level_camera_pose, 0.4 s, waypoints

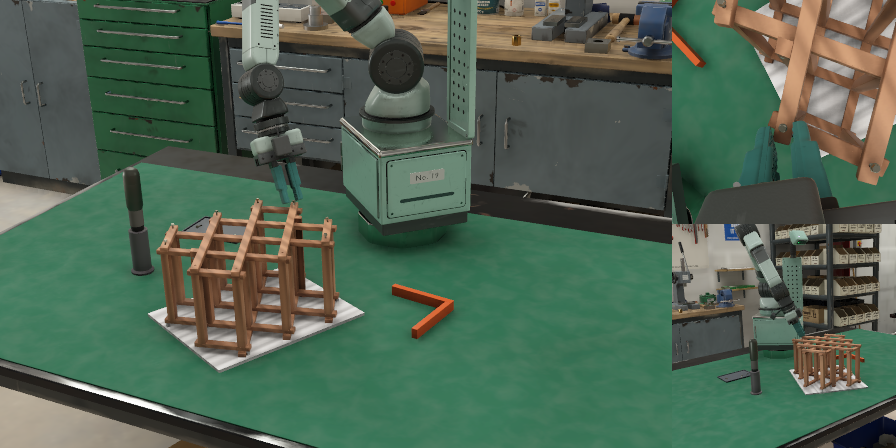R -112 710 1793, 23 91 -35, -94 11 -33, 16. Camera 896, -1 40 92, 100 3 0
R472678698523591465406511467016

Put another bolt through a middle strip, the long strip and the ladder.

R471673698519592465403511478020
